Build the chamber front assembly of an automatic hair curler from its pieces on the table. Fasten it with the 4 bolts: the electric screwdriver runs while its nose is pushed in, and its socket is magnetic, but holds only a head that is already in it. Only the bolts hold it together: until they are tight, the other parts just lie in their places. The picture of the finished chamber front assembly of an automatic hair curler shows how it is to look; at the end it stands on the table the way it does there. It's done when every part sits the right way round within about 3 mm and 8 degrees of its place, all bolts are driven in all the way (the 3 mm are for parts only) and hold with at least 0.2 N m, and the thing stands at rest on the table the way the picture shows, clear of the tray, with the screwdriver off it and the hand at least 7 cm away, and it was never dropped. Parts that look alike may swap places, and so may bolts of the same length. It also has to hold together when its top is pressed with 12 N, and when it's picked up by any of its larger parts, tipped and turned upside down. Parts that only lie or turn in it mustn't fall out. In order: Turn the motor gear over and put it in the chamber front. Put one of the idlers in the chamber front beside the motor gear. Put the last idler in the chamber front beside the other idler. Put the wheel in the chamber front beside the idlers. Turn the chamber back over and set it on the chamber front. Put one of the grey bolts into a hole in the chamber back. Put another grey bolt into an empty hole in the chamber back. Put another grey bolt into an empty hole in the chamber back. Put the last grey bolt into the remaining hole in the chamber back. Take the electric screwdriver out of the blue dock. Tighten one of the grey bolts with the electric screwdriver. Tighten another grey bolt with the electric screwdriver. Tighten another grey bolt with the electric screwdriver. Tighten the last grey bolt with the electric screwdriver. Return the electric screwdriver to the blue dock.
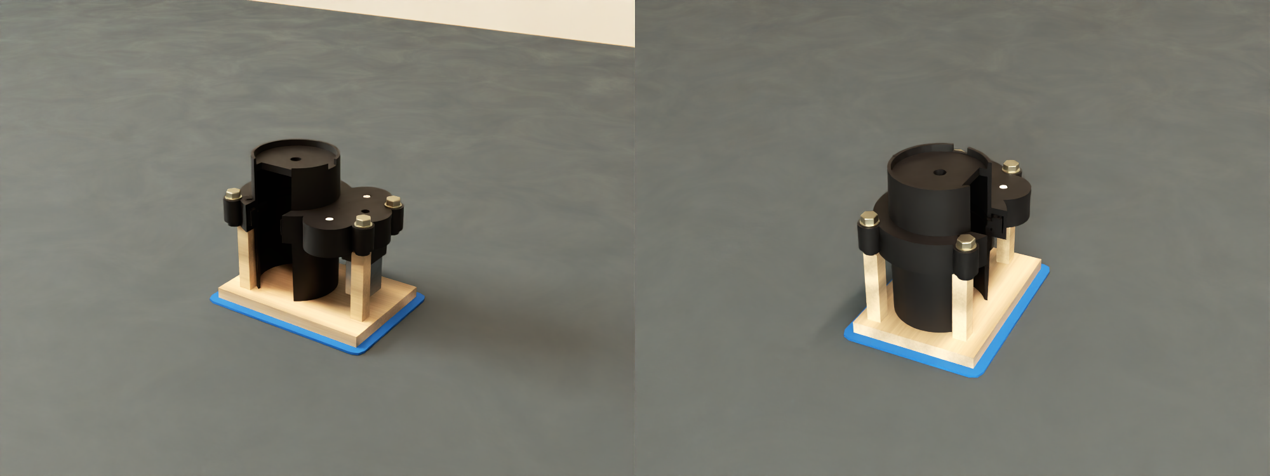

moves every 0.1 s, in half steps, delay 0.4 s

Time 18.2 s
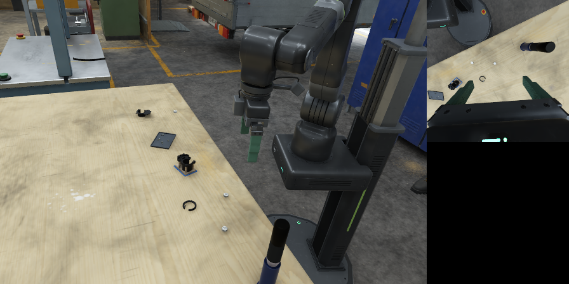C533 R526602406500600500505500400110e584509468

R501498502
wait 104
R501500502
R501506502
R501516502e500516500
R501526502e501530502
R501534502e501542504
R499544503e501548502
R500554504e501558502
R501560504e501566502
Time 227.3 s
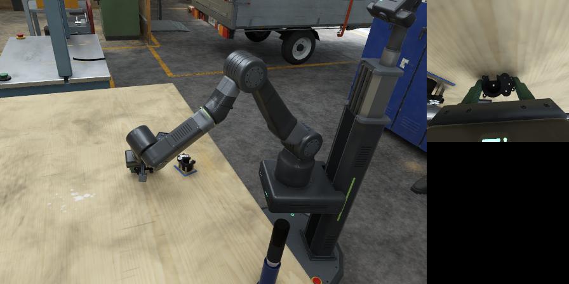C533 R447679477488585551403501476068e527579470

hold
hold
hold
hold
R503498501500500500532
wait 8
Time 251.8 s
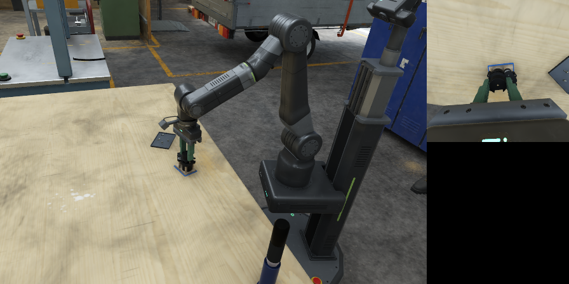C533 R485667482501600500440501580036e560555493

R502504499
hold
R502502499
R501502502
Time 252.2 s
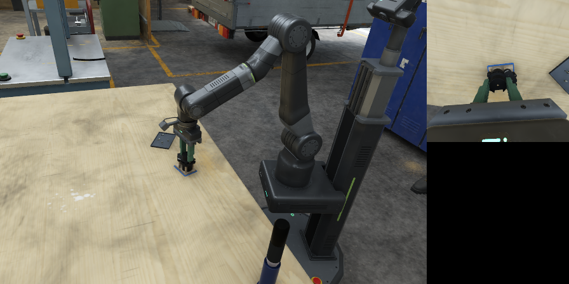C533 R485668482501600500440501580036e559555492

R501504502
hold
R502504499
R502498499
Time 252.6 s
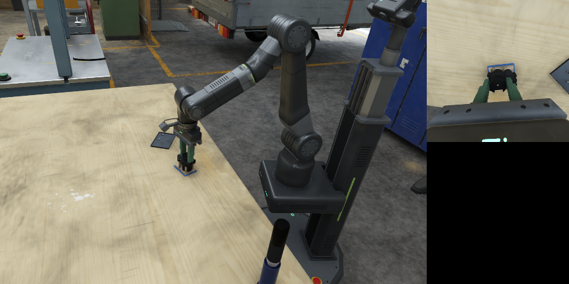C533 R485669482500600500440501580036e559555492

hold
R501500502
R501500502
hold
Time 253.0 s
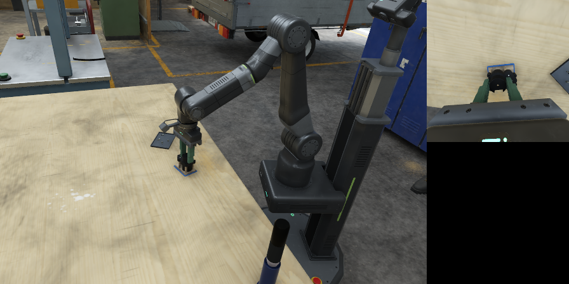C533 R485669482500600500440500580036e559555492

hold
hold
R503500501500500500514
R503500501500500500510
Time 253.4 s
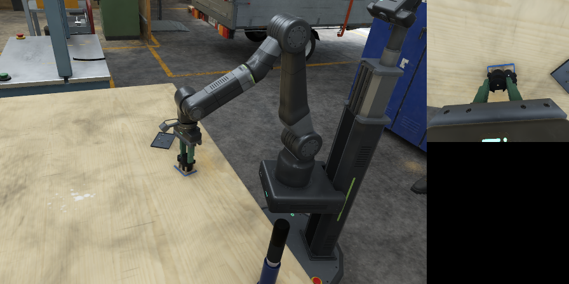C533 R485669482500600500440501580036e559555492

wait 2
R500494500
R500480500
R501468502
R503474501503500501500
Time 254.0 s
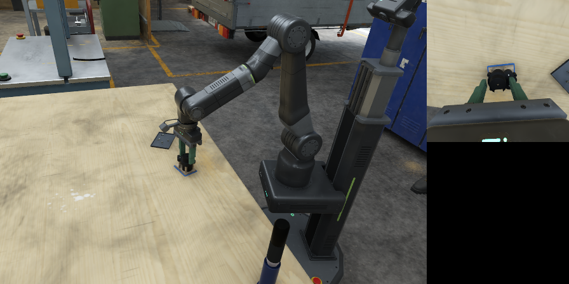C533 R485669482500600500439501580046e559555492

hold
R500498500500500500500
hold
R500498500500500500478
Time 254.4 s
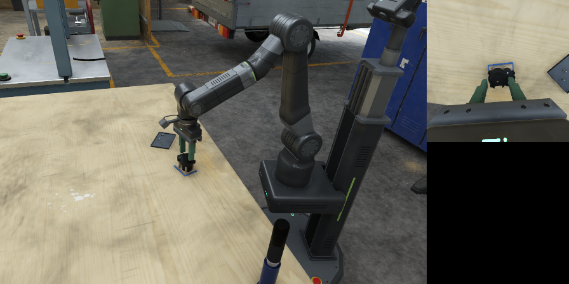C533 R485665482500600501440500580046e561554493

R502498499
hold
hold
hold
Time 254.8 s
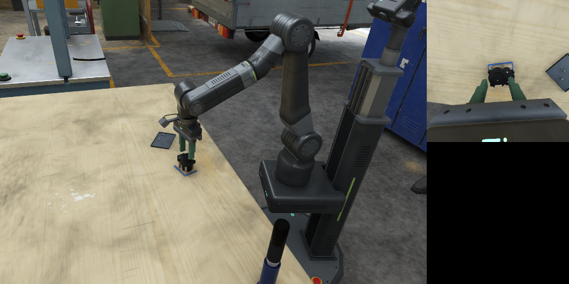C533 R485664482500600501440500580046e561554493

hold
hold
hold
R501500502
R501504502
